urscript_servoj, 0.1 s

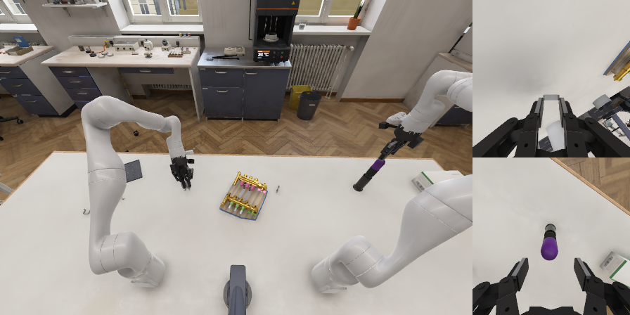R joints -58 37 -40 72 23 80 49, 479 -639 263, 0 0 -100, 50 -86 0, 71. L joints -17 61 -29 79 7 81 11, 445 275 52, -59 -24 -77, -21 -88 43, 25. Camera -81 2 826, 68 2 -73, 3 -100 0
servoj([-1.0120, 0.6372, -0.7039, 1.2561, 0.4024, 1.3879, 0.8625]) # right
rq_move(44) # right
servoj([-0.2935, 1.0619, -0.5000, 1.3787, 0.1295, 1.4127, 0.1863]) # left
rq_move(180) # left

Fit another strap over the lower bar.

servoj([-0.3746, 1.0568, -0.6121, 1.4624, 0.1428, 1.3167, 0.4196]) # left
rq_move(209) # left
